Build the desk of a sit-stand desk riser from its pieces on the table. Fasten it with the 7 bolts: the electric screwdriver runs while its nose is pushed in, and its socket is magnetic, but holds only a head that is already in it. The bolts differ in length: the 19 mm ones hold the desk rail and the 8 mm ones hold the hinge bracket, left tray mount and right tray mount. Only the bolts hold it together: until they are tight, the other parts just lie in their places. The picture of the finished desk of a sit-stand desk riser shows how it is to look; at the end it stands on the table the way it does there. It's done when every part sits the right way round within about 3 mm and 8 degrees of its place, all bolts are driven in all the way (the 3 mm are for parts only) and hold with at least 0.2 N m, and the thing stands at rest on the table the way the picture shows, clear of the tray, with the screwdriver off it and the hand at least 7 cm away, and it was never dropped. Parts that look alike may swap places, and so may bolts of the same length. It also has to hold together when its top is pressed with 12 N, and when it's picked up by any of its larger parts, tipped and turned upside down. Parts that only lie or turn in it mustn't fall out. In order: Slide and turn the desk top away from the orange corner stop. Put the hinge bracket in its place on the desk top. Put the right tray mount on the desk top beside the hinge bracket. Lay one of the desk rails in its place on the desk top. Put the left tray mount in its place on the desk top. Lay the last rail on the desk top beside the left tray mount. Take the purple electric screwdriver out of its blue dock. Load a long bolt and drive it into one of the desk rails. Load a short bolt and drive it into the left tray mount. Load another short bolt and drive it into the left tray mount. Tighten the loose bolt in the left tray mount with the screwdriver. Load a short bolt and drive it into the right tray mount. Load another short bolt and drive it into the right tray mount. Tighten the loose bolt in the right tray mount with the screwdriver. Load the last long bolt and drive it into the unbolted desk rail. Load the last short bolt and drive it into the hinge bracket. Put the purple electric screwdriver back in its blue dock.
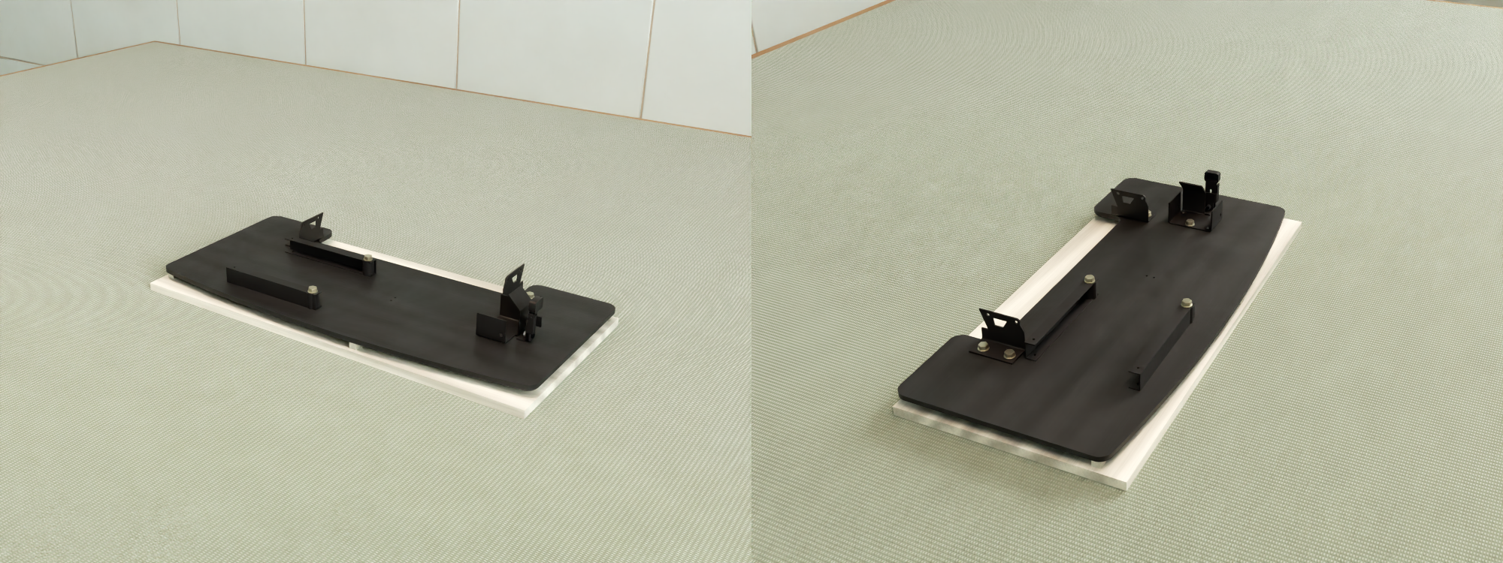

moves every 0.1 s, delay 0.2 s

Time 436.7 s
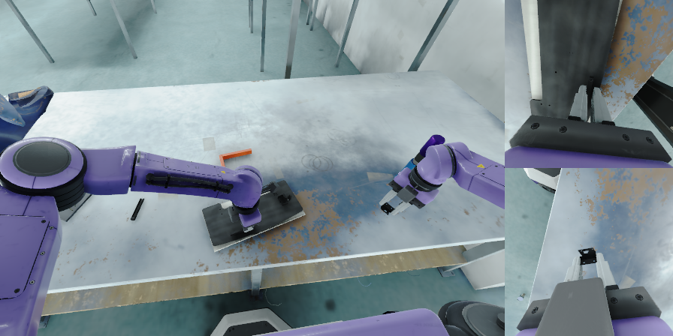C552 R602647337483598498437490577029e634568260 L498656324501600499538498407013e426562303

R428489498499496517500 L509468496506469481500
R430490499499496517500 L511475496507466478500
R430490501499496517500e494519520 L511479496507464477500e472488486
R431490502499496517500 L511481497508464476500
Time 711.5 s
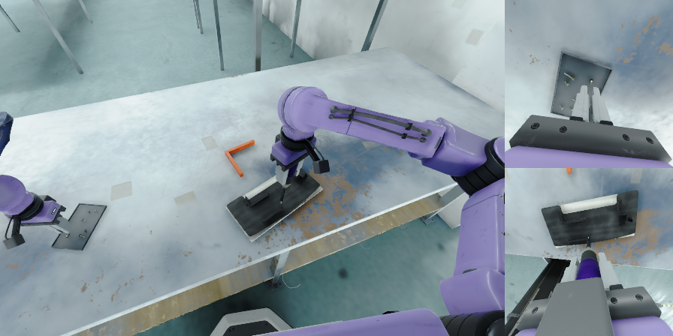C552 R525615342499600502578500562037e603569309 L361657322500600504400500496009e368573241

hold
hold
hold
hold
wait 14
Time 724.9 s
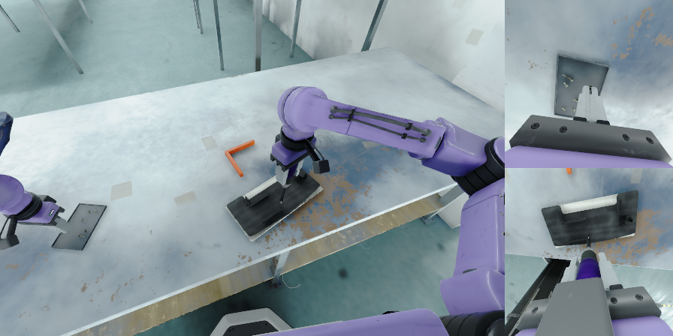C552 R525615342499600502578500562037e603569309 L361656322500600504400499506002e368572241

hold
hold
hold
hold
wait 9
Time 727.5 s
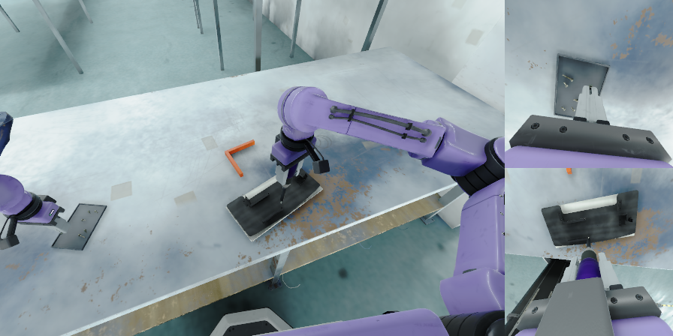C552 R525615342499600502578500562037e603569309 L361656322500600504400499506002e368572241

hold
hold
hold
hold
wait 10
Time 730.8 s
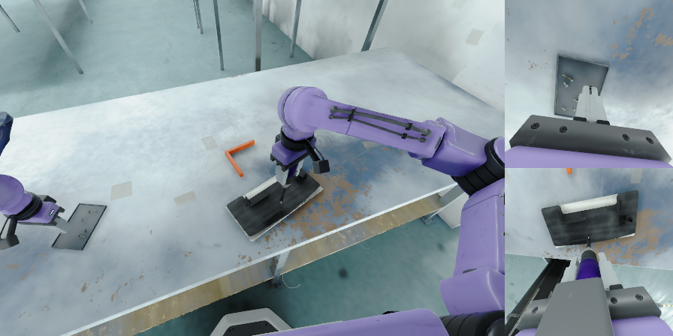C552 R525615342499600502578500562037e603569309 L361656322500600504400499506002e368572241

hold
hold
hold
hold
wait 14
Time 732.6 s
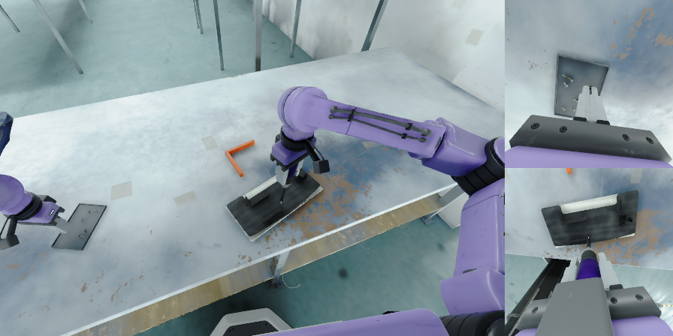C552 R525615342499600502578500562037e603569309 L361656322500600504400499506002e368572241

hold
hold
hold
hold
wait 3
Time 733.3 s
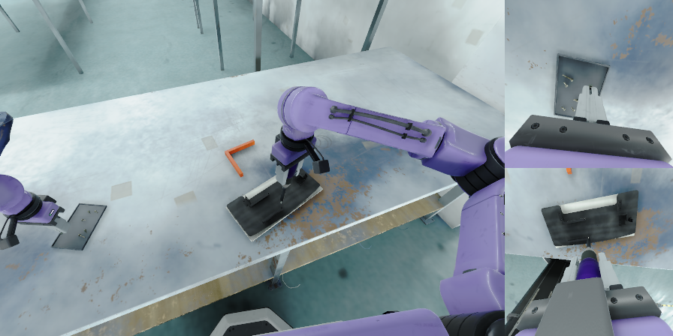C552 R525615342499600502578500562037e603569309 L361656322500600504400499506002e368572241

hold
hold
hold
hold
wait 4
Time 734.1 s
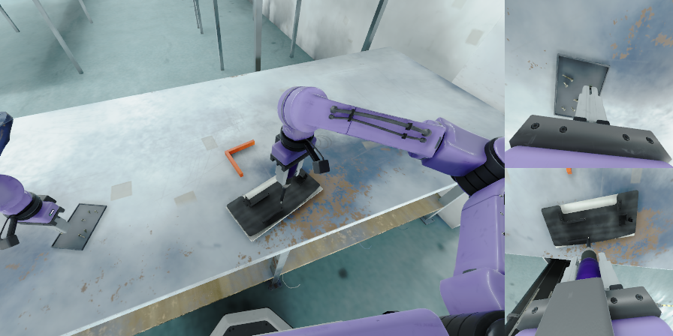C552 R525615342499600502578500562037e603569309 L361656322500600504400499506002e368572241

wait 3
R500500499
R501502497
R501504496
R502505495
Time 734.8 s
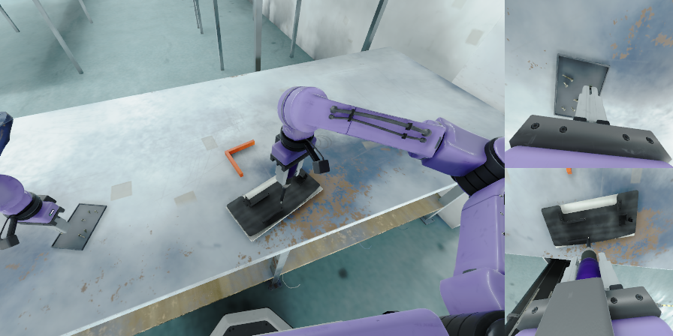C552 R525615342499600502578500562037e603569309 L361656322500600504400499506002e368572241

R502505495
R502505495
R501505496
R500506498
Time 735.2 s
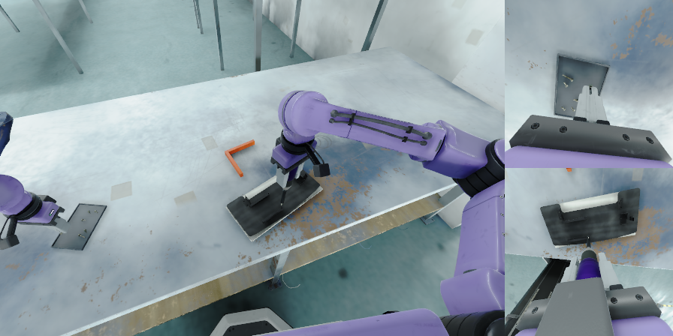C552 R526617340499600502578500562037e604570309 L361656322500600504400499506002e368572241

R500506499
R500506500
R500506500
R500506500
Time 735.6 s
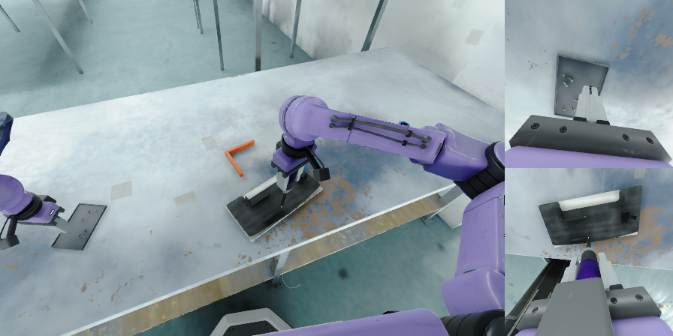C552 R526619340499600502578500562037e604570308 L361656322500600504400499506002e368572241

R500506500
R500507500
R500507500
R500506499
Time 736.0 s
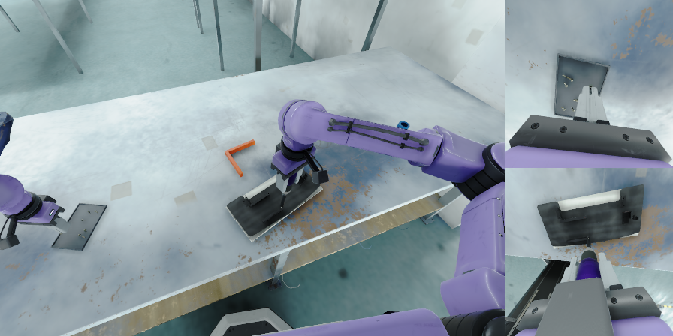C552 R526621340499600502578500562037e604571308 L361656322500600504400499506002e368572241

R500499500
hold
R500498500
hold
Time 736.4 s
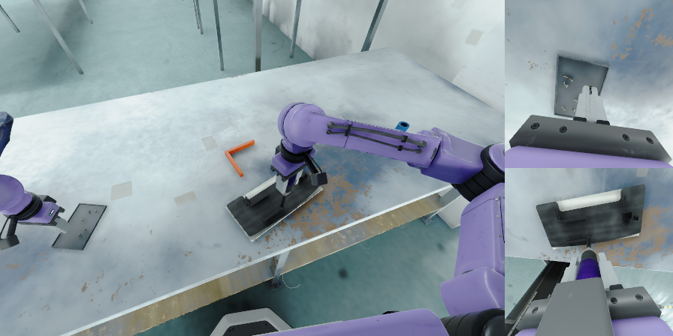C552 R526622340499600502578499562037e604572309 L361656322500600504400499506002e368572241

hold
hold
hold
hold
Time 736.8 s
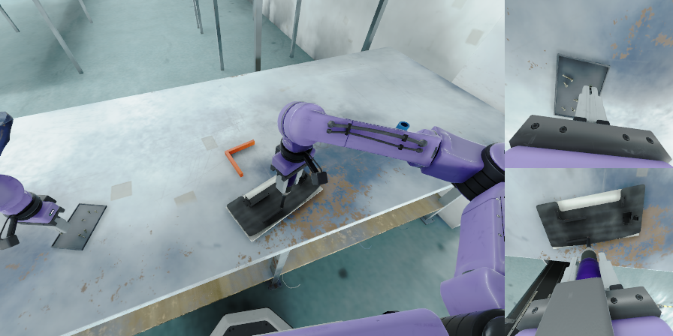C552 R526622340499600502578500562037e604571308 L361656322500600504400499506002e368572241

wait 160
R500500499
R500501500
R501501499
hold
hold
R501501499
hold
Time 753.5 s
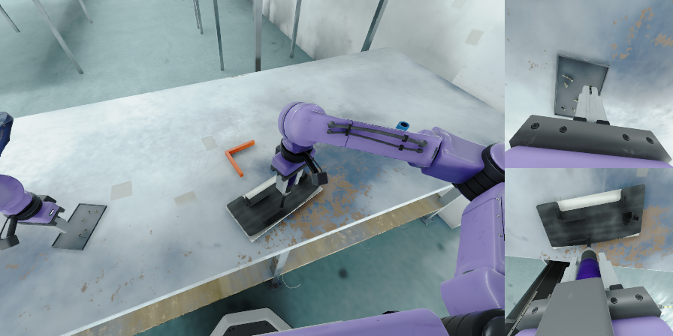C552 R526622340499600502578500562037e604572308 L361656322500600504400499506002e368572241

R501501499
hold
R500502500
R499503501
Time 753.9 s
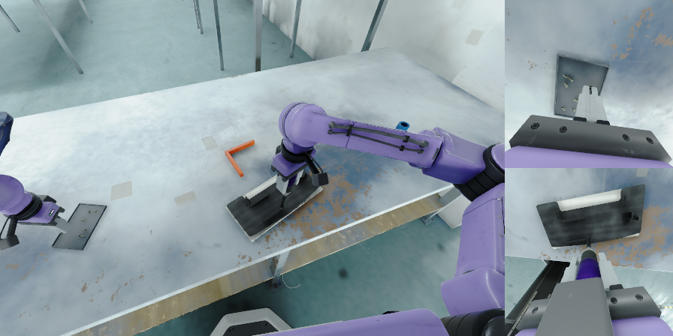C552 R526622339499600502578500562037e605572308 L361656322500600504400499506002e368572241

R500505500
R500506500
R500508500
hold
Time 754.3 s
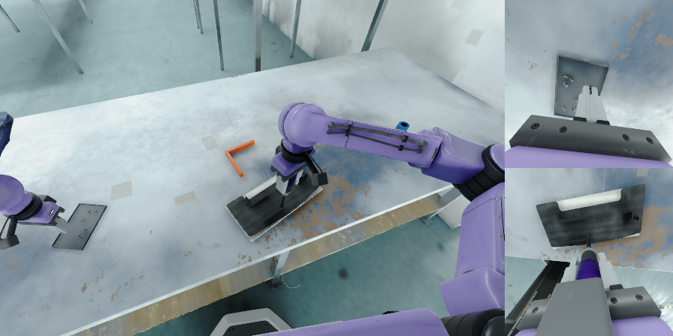C552 R526622340499600502578499562037e604572308 L361656322500600504400499506002e368572241

R500506500
hold
hold
hold
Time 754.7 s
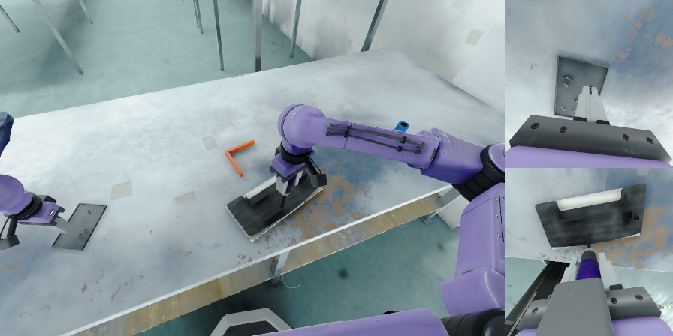C552 R526623340499600502578499562037e604572309 L361656322500600504400499506002e368572241

hold
hold
hold
hold
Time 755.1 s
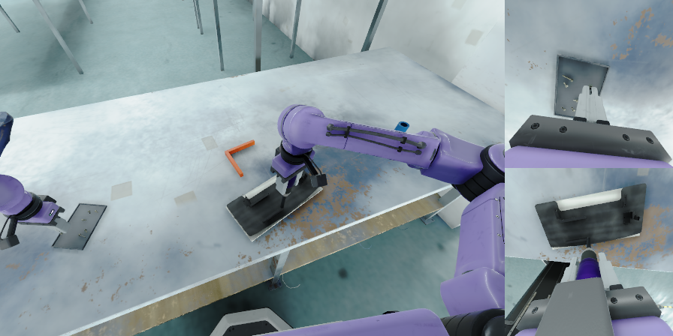C552 R526624340499600502578499562037e604572309 L361656322500600504400499506002e368572241

R500505500
hold
hold
hold
